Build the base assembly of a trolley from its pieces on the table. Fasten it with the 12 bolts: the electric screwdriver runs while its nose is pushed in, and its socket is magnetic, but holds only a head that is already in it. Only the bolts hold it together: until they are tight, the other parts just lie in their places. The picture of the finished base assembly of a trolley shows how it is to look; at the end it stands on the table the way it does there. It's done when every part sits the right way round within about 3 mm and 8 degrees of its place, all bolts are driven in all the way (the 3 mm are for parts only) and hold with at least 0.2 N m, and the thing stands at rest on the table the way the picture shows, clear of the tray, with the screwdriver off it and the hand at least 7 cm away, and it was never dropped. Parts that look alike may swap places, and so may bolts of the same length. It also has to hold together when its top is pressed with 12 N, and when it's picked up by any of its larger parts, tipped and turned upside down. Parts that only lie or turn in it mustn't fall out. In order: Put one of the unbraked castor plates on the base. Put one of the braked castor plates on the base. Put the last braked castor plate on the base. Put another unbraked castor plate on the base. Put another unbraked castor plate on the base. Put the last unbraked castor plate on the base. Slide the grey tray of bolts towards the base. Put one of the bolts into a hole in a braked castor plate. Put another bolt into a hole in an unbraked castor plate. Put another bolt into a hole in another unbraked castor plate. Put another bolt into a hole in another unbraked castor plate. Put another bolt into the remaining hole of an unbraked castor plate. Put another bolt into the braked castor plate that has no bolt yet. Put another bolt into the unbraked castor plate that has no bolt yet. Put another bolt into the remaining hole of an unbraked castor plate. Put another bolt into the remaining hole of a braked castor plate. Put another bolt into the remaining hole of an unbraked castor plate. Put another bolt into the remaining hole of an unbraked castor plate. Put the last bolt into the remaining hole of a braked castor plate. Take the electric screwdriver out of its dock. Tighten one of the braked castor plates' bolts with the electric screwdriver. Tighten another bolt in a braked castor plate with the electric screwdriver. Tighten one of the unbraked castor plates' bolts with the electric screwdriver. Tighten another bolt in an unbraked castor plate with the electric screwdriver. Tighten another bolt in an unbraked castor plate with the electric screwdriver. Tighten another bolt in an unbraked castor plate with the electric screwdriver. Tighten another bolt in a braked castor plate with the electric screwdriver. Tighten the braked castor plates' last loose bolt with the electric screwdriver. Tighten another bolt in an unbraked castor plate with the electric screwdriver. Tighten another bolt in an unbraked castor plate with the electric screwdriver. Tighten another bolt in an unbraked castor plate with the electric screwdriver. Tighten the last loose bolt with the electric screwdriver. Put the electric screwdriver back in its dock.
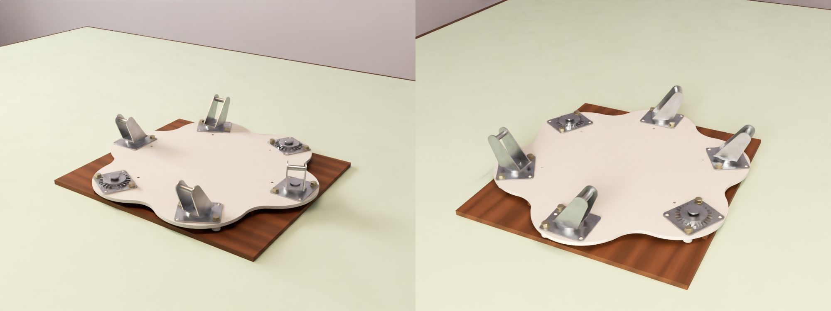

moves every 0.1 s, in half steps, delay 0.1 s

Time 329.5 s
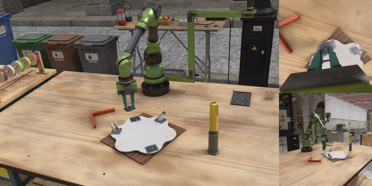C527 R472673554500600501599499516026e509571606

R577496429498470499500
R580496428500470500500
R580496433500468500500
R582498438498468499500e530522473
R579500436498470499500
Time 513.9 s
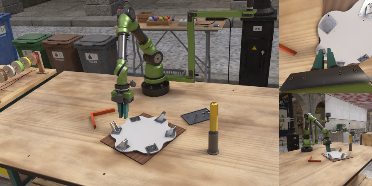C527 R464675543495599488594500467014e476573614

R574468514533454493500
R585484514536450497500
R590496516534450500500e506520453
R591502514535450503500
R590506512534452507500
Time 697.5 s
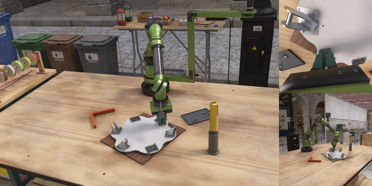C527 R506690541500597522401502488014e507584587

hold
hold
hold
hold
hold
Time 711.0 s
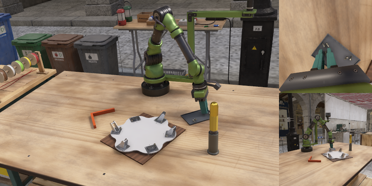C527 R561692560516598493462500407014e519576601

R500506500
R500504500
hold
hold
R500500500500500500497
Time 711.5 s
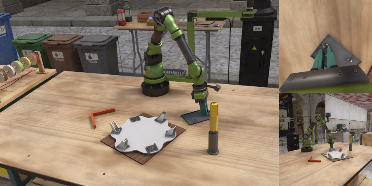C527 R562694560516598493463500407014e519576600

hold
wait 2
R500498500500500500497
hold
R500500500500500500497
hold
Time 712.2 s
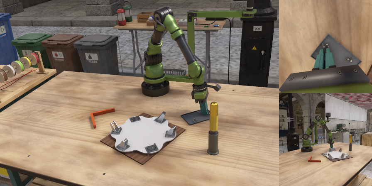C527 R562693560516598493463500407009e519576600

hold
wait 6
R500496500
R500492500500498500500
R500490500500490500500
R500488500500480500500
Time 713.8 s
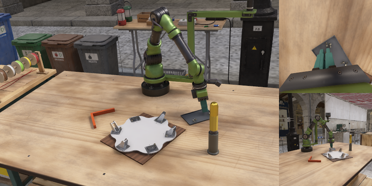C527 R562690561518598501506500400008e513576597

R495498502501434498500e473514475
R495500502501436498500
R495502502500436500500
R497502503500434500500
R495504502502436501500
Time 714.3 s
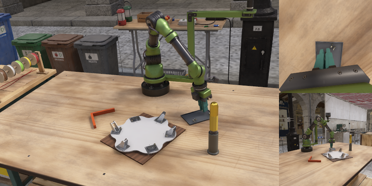C527 R560690562515598511562500421008e508580591

R496506500500442500500
R497508503500450500500
R499510502500466500500
R500514500500482500500e497514486
R500512500500492500500
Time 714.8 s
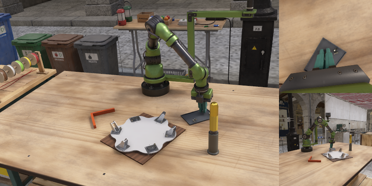C527 R560692562509598517589500455008e508584587

R498508499500498500506
hold
hold
hold
hold
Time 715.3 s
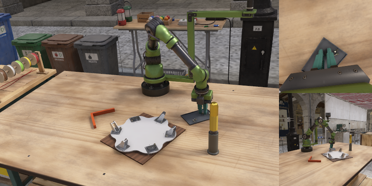C527 R559693562508598517590500457014e508585586

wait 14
R500500500504500500500
R500498500510500495500
R500496500521500491500
R499494502531500486500
R500494500537500482500
R498494499540502479500
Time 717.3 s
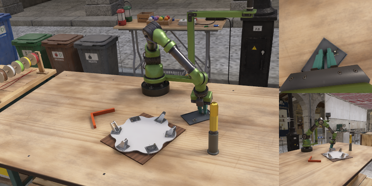C527 R559692562516593534590500457014e501592579

R498496499542502480500
R498496499542500480500
R501496498542500480500
R501498498542500480500
R498500499540500481500e485578468
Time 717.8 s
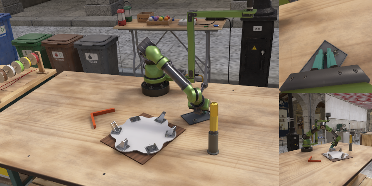C527 R559691562532568566590500456014e495610569

R498500499537500482500
R499500497531500486500
R498500499521500489500
R500500500511500494500
R500500500
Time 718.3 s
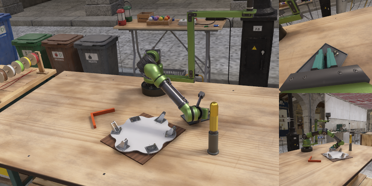C527 R559691561540543581590499456014e494624564

R500500500502500501500
hold
hold
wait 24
R499502502
R499504502500500500497
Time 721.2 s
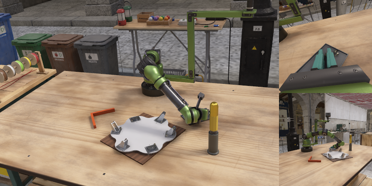C527 R559691561540542582590500456014e494624564

hold
hold
hold
R500500500500500500497
hold
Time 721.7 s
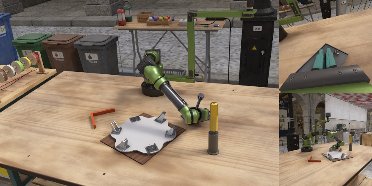C527 R559691562540542582590500456009e494624564

R500500500500500500497
hold
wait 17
R500498500
R500494500
R496488500495498502500
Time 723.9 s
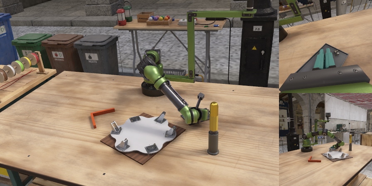C527 R559691562540542582590500456008e494624564

R487480499490498505500
R475468499481496510500
R460458497472494512500
R446454496464492516500
R435456496459490518500
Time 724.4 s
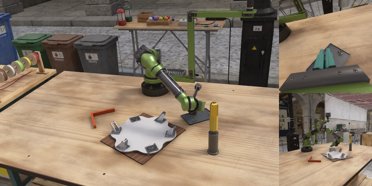C527 R550682561532562572592500460008e490606572

R426464497454490519500
R422472495452490520500e478406579
R422478497452490518500
R418484500450490517500
R415490503451490515500
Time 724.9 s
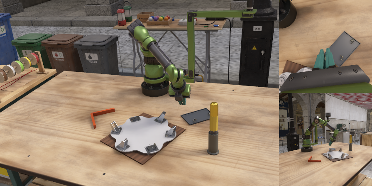C527 R530675561514591539595499468008e486581594

R414492501451490515500
R416498500451488515500
R423506500452490513500
R437518497457492511500
R451532489464492510500
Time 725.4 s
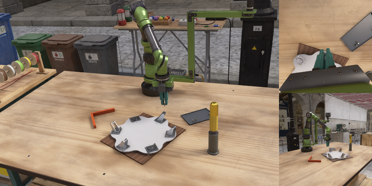C527 R508676561500600496597499477008e491567619

R468540488474494507500
R485544488483496504500
R495540490491498501500
R498532493
R500520496
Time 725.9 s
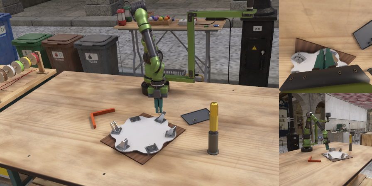C527 R504686558497598482598500480008e490569614

R501510498
hold
hold
R500500500
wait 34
R500502500499500502500
R500502500500500504500
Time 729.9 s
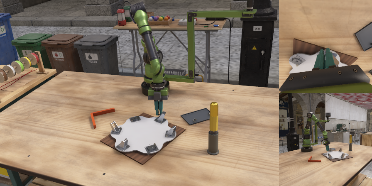C527 R504688558496598482598500480008e490569613

R500502500500500506500
R500502500500500504500
hold
R500502500
hold
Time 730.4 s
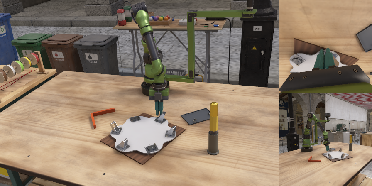C527 R504688558493598482598503480008e492569612

R498502499
hold
hold
R502500501
hold
R499500502
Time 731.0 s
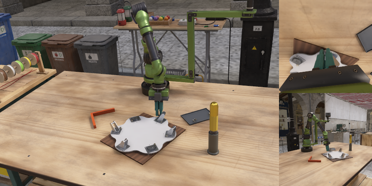C527 R504689558493598482598503480008e492570612

R498502499
hold
R500502500
hold
hold
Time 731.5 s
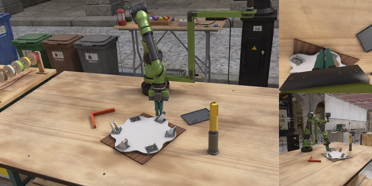C527 R504689558493598482598503480008e491570611

hold
hold
hold
hold
hold
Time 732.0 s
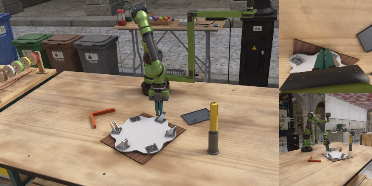C527 R504689558493598482598503480008e491570611

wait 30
R500502500
hold
R500502500
R502504501
hold
R500502500
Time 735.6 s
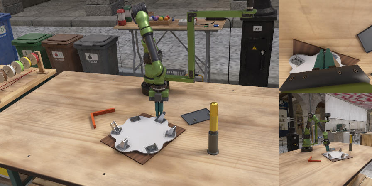C527 R504690558493598482598503480008e492570610

hold
R498500499
hold
R500502500
hold
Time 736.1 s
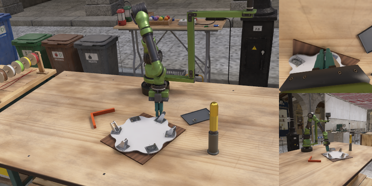C527 R504690558493598482598503480008e491570610

hold
R500500500500500500506
hold
hold
hold
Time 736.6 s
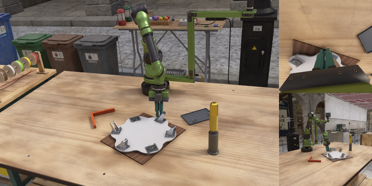C527 R504690558493598482598503480014e492570610

hold
hold
hold
hold
hold
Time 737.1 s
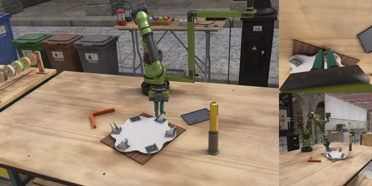C527 R504690558493598482598503480014e492570610

hold
hold
hold
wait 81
R500498500499500497500
R500496500500500496500
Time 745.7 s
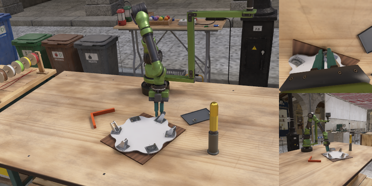C527 R504690558494598482598502480014e491570611

R501490503500500496500
R502478507500500496500
R505464510501498498500
R508452512500494500500
R520450508500486500500
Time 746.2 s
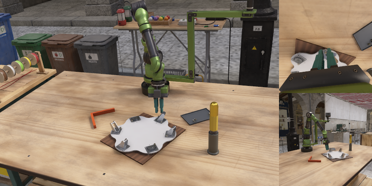C527 R505682560497598481598500482014e492567619

R536458501500478500500
R555474491500470500497
R572496485502464501500e485510468
R583514479504460500500
R587524476506460500500
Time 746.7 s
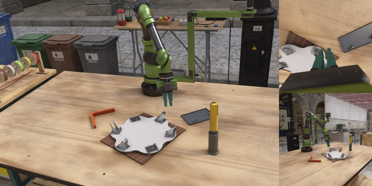C527 R520678557502598483599500511011e492568617

R584530477508462501497
R581534480512464503500
R570534485514470503500
R561534487513476505500
R546530492511484504500
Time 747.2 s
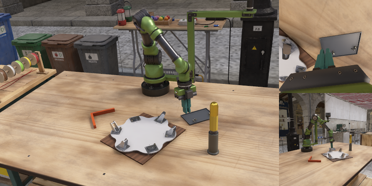C527 R541686552502600495592500540006e494579594

R532526495509492504500
R520518497506498502500
R509512499
R502506501500500500500
hold
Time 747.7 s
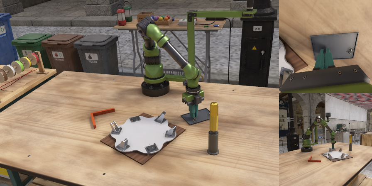C527 R545691552500600500590500544006e498583588

hold
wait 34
R501502498
R501506498500498500500
R498510499
R498512499500498500500
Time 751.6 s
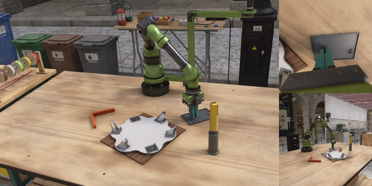C527 R545692551500600500590500544006e498584587

R500510500
R501506498
hold
hold
R500500500500498500497
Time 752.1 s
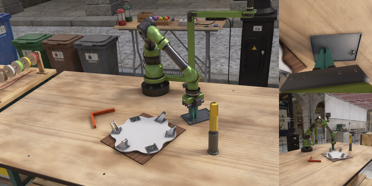C527 R545694551500600500589500545006e498585586

hold
hold
hold
hold
hold
R500500500500500500506
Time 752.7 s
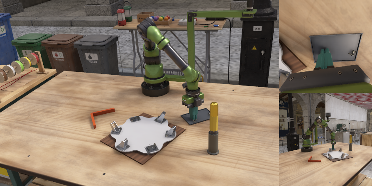C527 R545694551500600500589500546003e498585586

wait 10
R500496500
R501492503500504500500
R501488503500512500500
R503486503502522501500
R507486509502536501500
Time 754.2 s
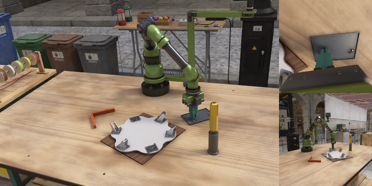C527 R546691552500600500593500538003e499583588

R509490514500548500500
R512498520500556500500
R514504520502558501500e514494508
R511506515500552500500
R507510509501542498500
